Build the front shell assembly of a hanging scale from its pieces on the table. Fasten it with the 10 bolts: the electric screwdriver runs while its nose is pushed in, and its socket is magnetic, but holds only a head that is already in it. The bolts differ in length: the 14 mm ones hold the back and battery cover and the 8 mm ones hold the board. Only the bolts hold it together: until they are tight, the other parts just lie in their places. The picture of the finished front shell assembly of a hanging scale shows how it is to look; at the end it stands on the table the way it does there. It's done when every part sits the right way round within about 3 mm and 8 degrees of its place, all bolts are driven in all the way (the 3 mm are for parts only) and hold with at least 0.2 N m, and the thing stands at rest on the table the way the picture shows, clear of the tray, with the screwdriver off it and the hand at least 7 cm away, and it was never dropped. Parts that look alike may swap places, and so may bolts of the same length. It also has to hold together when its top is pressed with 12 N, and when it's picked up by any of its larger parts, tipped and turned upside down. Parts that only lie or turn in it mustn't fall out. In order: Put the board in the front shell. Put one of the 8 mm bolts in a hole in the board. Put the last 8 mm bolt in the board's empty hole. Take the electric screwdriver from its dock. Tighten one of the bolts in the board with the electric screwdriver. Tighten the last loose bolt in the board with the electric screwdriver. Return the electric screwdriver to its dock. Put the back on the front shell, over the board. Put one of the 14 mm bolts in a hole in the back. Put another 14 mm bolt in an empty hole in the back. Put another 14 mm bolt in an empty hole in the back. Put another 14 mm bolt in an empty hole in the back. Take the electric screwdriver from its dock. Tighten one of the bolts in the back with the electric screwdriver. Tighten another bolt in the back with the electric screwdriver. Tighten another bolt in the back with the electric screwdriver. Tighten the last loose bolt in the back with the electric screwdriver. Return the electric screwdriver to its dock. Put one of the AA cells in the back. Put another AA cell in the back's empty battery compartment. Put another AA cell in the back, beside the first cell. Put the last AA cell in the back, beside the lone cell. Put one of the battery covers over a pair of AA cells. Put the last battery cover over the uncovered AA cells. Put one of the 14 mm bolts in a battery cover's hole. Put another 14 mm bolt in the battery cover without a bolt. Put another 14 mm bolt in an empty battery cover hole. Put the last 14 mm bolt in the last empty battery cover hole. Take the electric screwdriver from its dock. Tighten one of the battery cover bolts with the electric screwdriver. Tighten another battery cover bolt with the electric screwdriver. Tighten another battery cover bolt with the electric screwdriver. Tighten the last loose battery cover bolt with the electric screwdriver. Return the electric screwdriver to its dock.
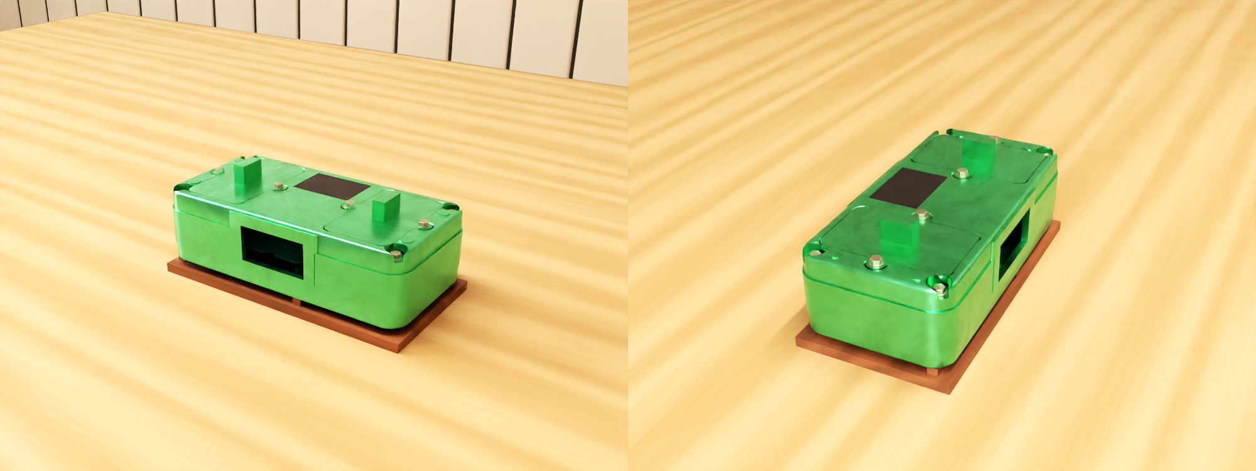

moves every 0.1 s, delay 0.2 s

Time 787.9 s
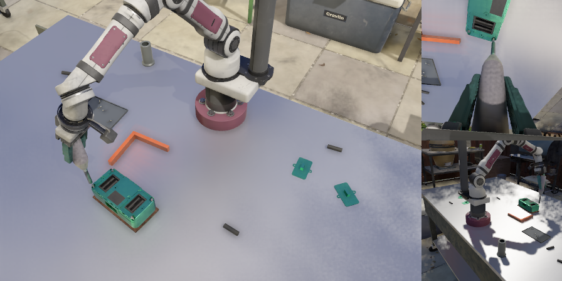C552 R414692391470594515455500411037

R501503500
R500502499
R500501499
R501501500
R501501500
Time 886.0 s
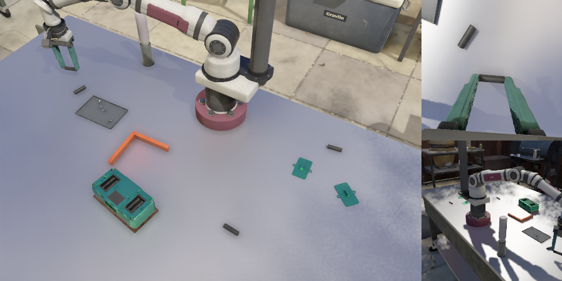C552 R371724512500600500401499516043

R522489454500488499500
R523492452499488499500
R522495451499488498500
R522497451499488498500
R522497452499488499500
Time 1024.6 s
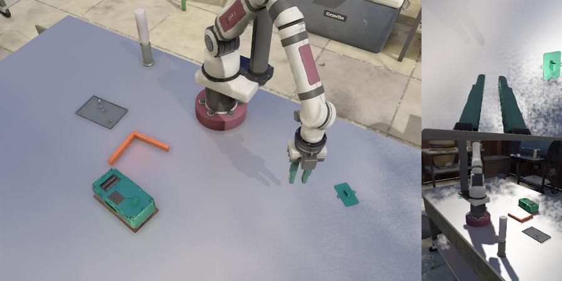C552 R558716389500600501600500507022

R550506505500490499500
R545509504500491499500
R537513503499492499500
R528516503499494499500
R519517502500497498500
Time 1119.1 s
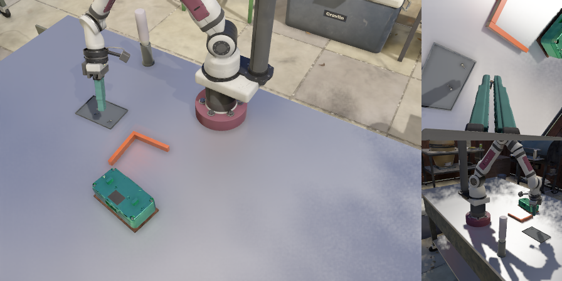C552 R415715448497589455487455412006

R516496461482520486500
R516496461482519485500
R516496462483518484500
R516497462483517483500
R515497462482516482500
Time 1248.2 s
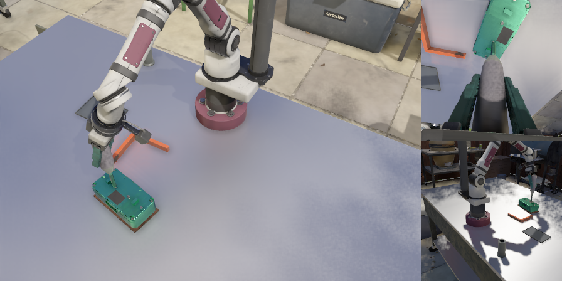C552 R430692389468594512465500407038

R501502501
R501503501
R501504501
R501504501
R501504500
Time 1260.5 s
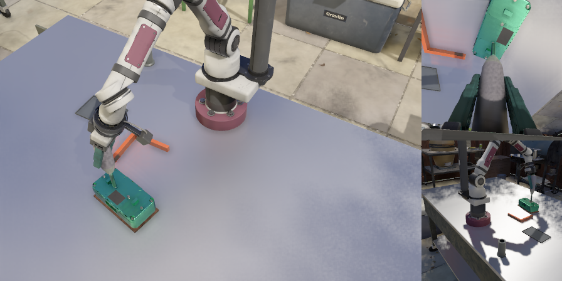C552 R430693389467594512465499406038

R500495500
R498494500
R497495500
R497495500
R498496499
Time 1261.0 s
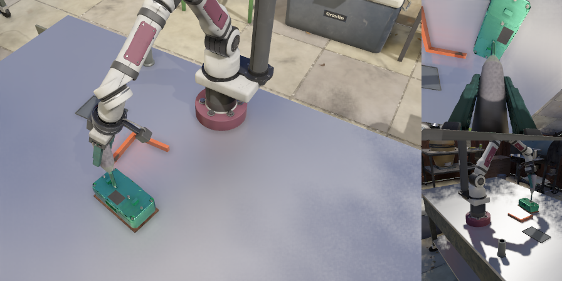C552 R430691390468594512464500407038

R499497499
hold
hold
hold
hold
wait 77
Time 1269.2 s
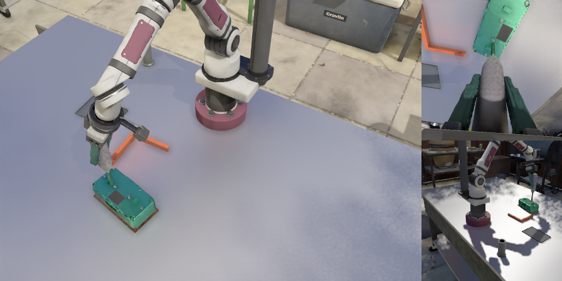C552 R429690389468594512465500407038

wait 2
R501500500
R502502500
R503503499
R502502499
R501501499
R501500500
hold
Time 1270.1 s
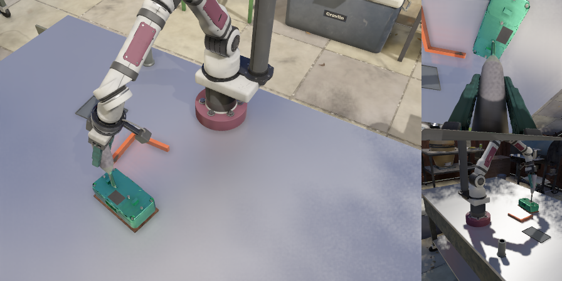C552 R430692389468594512465500407038

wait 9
R500500500
R500501500
R500501500
R500501500
hold
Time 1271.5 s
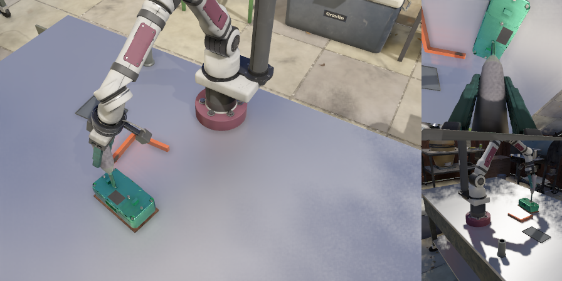C552 R430693389468594512465500407038

R500501500
R500502500
R500503500
hold
R500503500
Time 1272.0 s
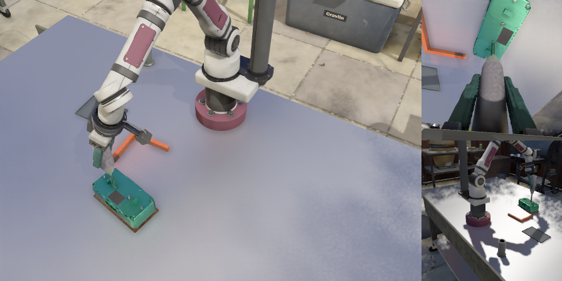C552 R430693389468594512465500407038

hold
R500503500
hold
hold
hold
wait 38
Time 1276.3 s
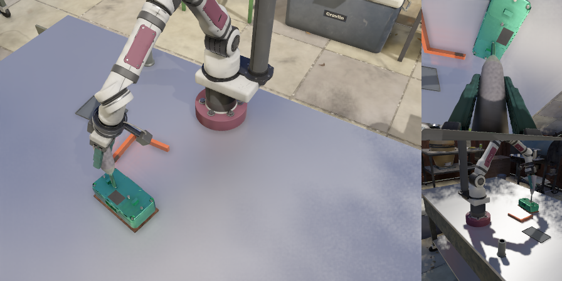C552 R430693389468594512465500406038

hold
hold
hold
hold
hold
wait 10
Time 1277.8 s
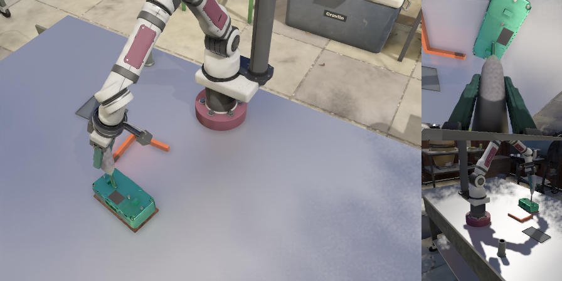C552 R430693389468594512465500406038

hold
hold
hold
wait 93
R499503499
hold
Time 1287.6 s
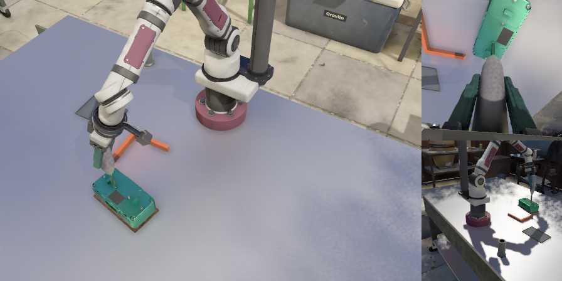C552 R430693389468594512465500406038

hold
hold
hold
hold
hold
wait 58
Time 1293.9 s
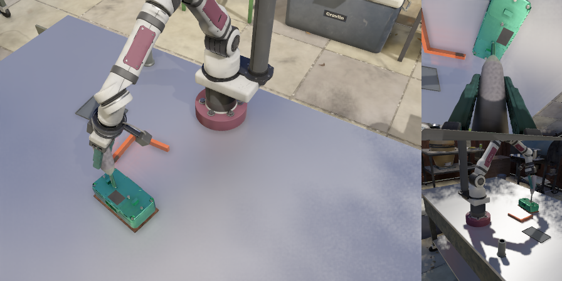C552 R430694389468594513465500406038

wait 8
R500501499
hold
R500501500
R500500500
hold
R500500500
hold
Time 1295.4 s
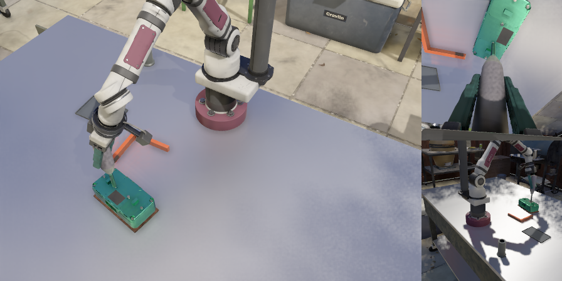C552 R430693389468594513465500406038

R500500500
hold
hold
R500500501
R501500501
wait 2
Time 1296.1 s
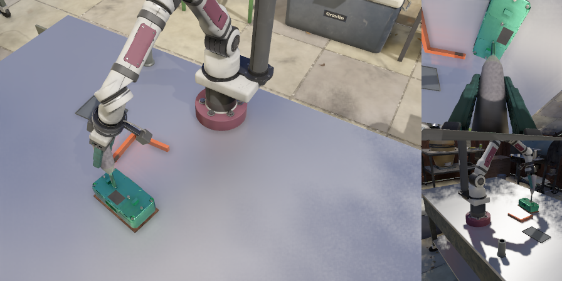C552 R430693389468594512465499407038

hold
R501500501
hold
hold
hold
hold
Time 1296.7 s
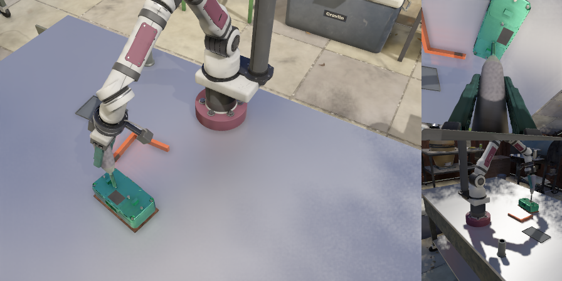C552 R430693390467594512465499407038

hold
hold
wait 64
R500501501
hold
hold
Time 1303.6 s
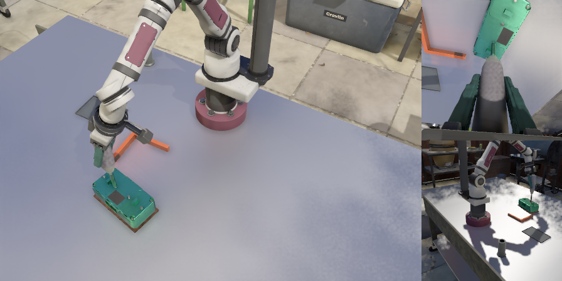C552 R430693390467594512465499406038

R501502501
hold
R501502500
R500503500
hold
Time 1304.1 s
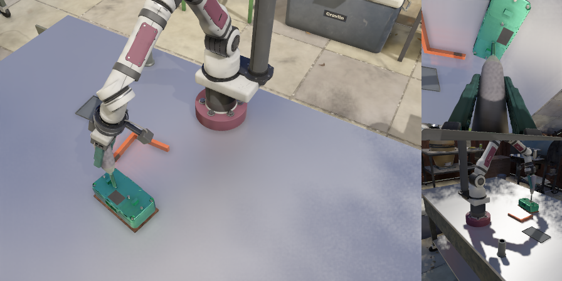C552 R430693390467594511465499407038

R500503501
hold
hold
hold
hold
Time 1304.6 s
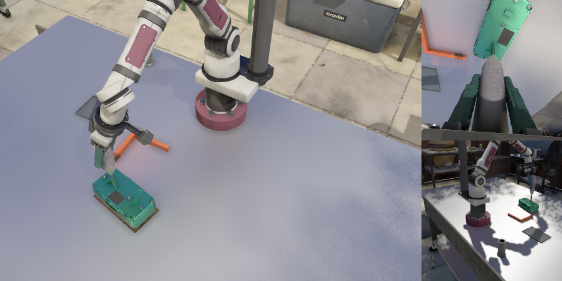C552 R431694390468594512465500406038

hold
hold
hold
hold
hold
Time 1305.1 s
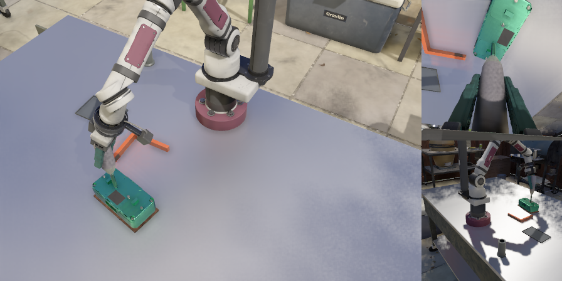C552 R431694390468594512465500407038

hold
hold
hold
R500501500
hold
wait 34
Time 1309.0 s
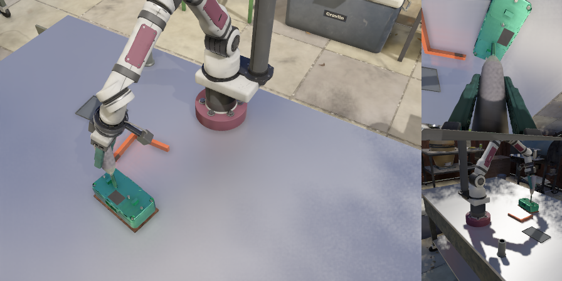C552 R431694390468594512465500407038

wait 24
R500502500
R500503500
hold
hold
R500503500
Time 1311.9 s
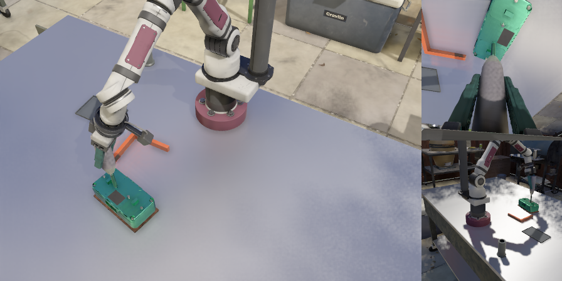C552 R431694390468594512465500407038

hold
hold
hold
R500503500
hold
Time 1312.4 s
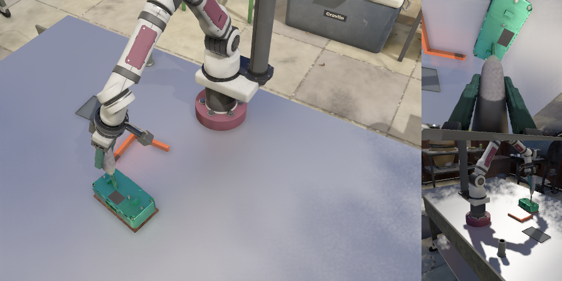C552 R431694390468594512465500406038

R500503500
hold
R499503501
R500504501
hold
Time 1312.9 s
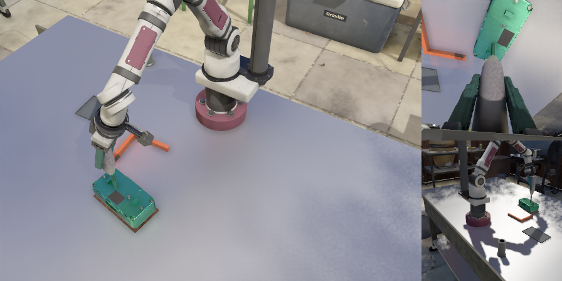C552 R431695390468594512465500406038

R500503500
hold
hold
hold
hold
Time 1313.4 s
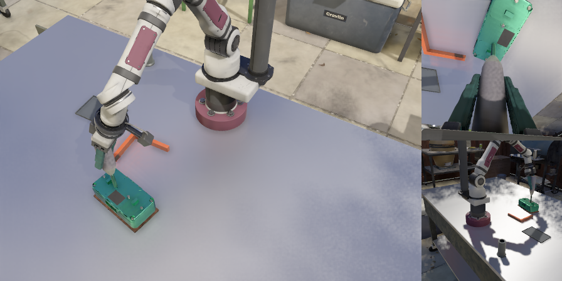C552 R431695390468594512465500406038

R500504500
hold
hold
hold
hold
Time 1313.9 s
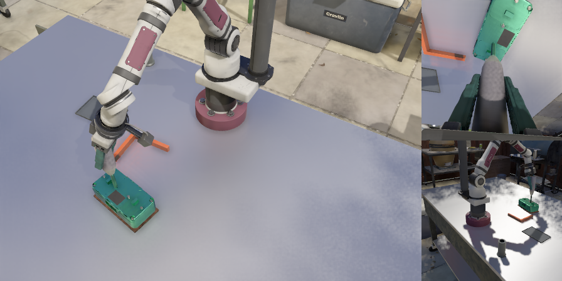C552 R431695390468594512465500406038

hold
hold
hold
hold
hold
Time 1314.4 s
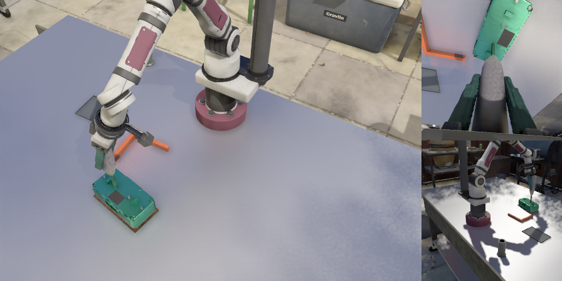C552 R431695390468594512465500406038

hold
hold
R500504500
hold
hold
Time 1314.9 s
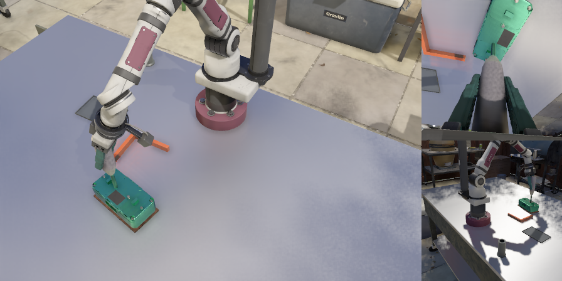C552 R431695390468594512465500406038

hold
hold
hold
hold
hold
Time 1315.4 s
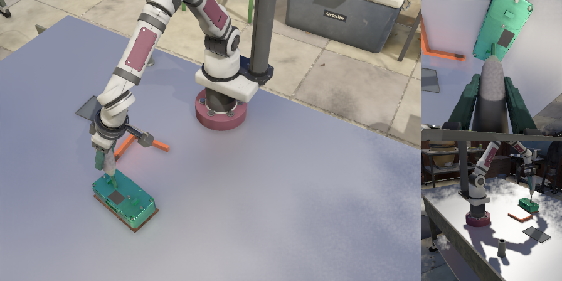C552 R431695390468594512465500406038

hold
R500504500
hold
hold
hold
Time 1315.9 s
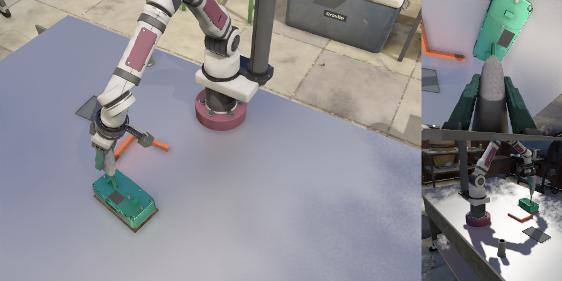C552 R431696390467594512465500406038

hold
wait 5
R500504501
hold
hold
hold
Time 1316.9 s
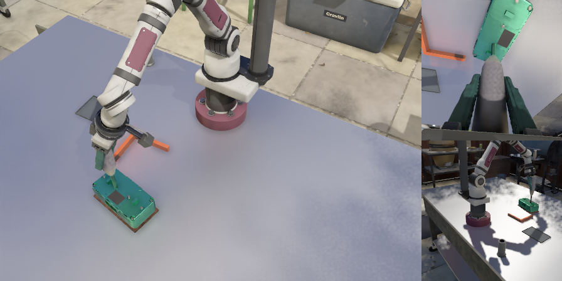C552 R431696390468594512465500406038

hold
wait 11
R500503500
R500502500
R500500500
R500499500
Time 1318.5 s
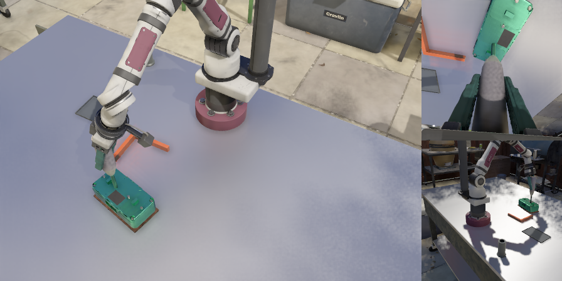C552 R431696390468594512465500406038

R500499500
R501500500
R502501499
R503501497501500501500
R505501496502500501500
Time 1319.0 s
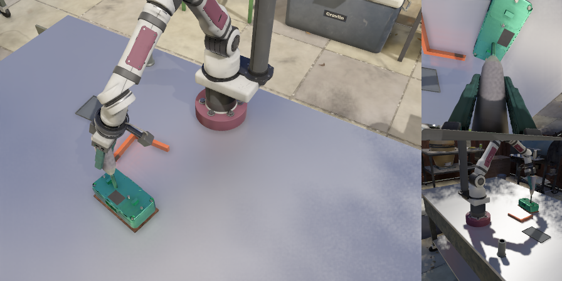C552 R431695390467594512465500406038

R506501495502500502500
R507501494503500503500
R509501493504500503500
R509502493504500504500
R509503493504500504500
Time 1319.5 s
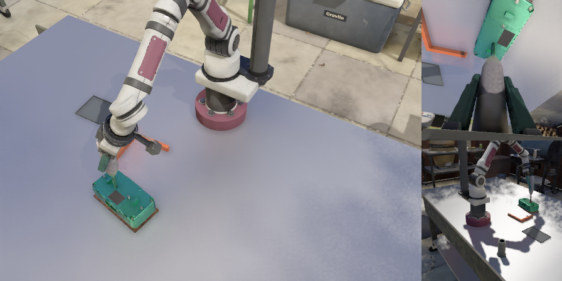C552 R434695387459589520464504407038

R509503492504500504500
R509503492504500504500
R509504493504499504500
R508504493504499504500
R507504494504500503500
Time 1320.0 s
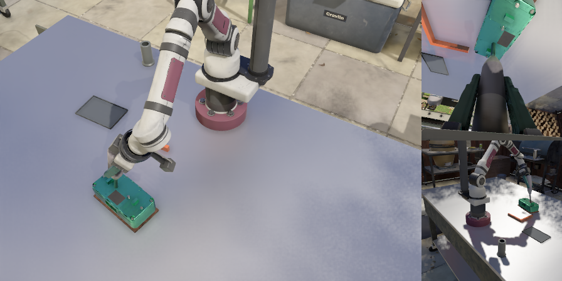C552 R438695384447580529464510407038

R506504495503500503500
R505503497502500503500
R503502498501500501500
R501501499501500500500
R500501499501500500500
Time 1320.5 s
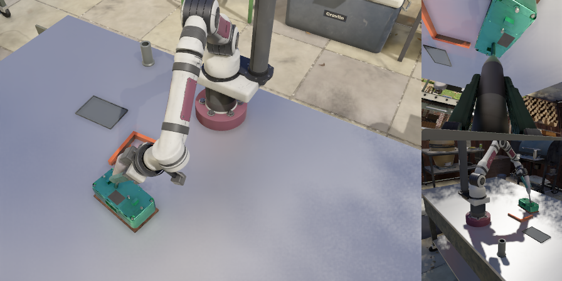C552 R440696382440572535463513408038

R500501500
hold
R500500500
hold
R501499500
R501498500
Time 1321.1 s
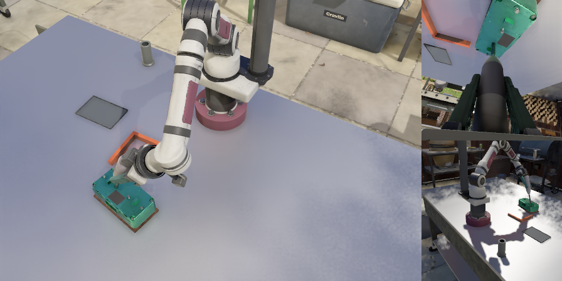C552 R440696381440571535463514408038

R502496499
R502494499
R501494498
hold
hold
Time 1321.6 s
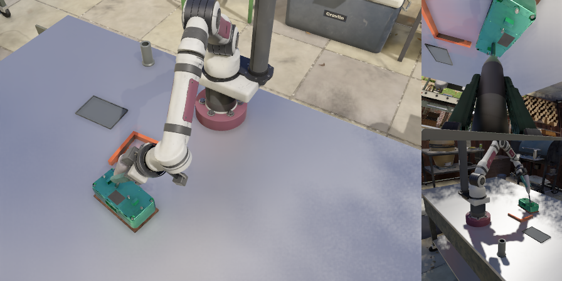C552 R441695381440572535463514408038

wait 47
R501497500
R501493500500499499500
R500491500498495494500
R499491500495489488500
R499490500493484484500
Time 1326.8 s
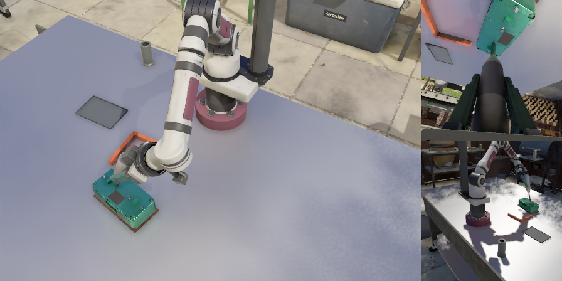C552 R441693381441573534465514408038

R499490499492481483500
R498491499492481483500
R496493498491481484500
R496498498492485489500
R498504499495492495500
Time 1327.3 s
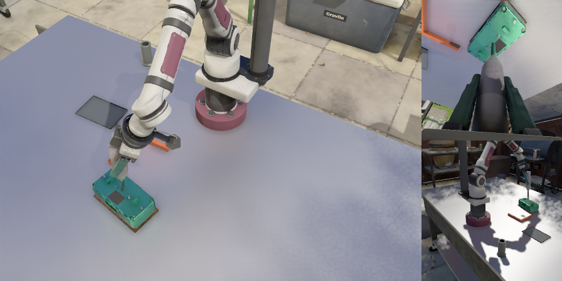C552 R440689380460591506499506400037

R499503500499497498500
R500500500
R500499500500500500500
hold
hold
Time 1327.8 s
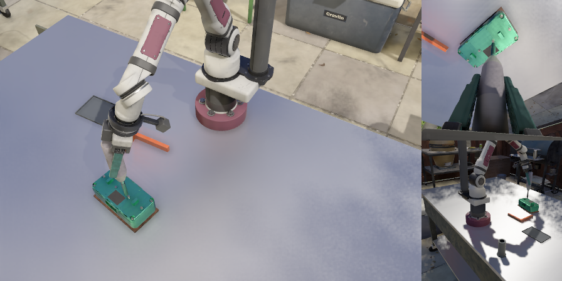C552 R439690380467594497511500401037

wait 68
R501499500
R501501501
R501503501
R501504501
R502504501
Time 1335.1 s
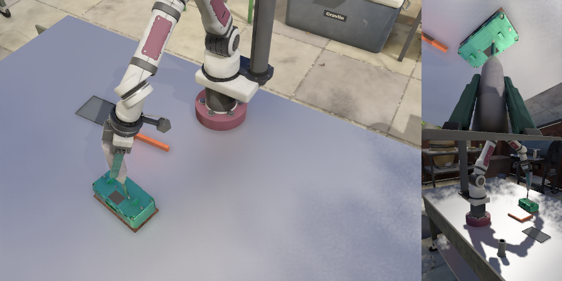C552 R439691380467594496511500401037

R501502501
R500501500
R500501500
hold
R501500500
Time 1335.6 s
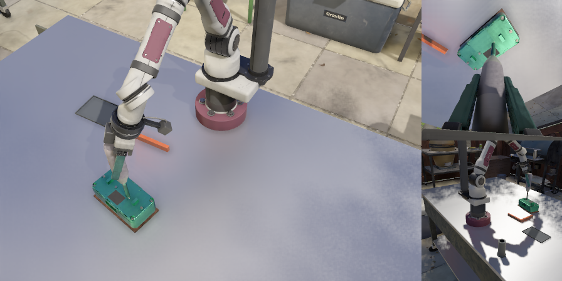C552 R440693380467594496511500401037

hold
R501500499
hold
R501500499
hold
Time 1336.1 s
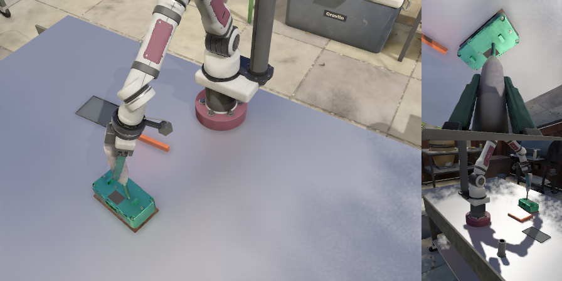C552 R440693380467594497511500401037

R501501499
hold
R501502500
R500503500
R500504500
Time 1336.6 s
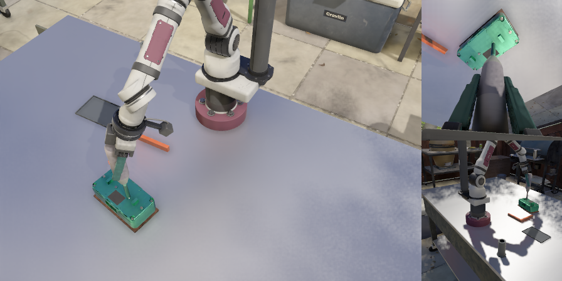C552 R440693380466594497511500401037

R500504500
R500504500
R500503500
R500503500
hold
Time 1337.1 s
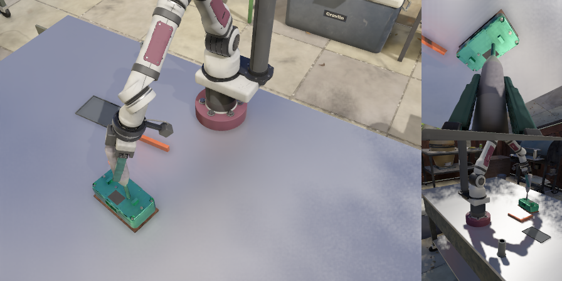C552 R440694380467594497511500401037

R500503500
hold
R500503500
hold
R500504500
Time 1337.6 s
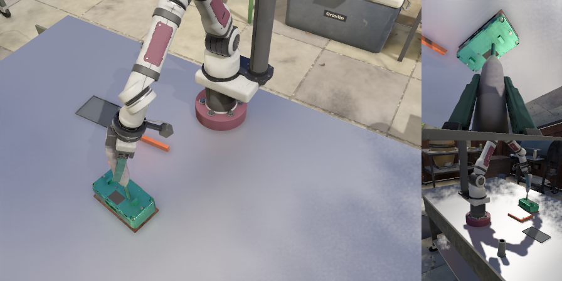C552 R440694380467594497511500401037

hold
hold
hold
hold
R500504500
